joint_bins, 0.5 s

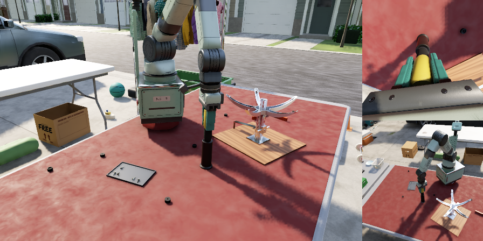R joints 62 35 -14 117 17 30 -89, 121 -438 174, 1 0 -100, -1 100 0, 34. Camera -134 -1239 548, 18 90 -40, 98 -19 1

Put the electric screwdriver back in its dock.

128 128 127 128 127 128 128 163
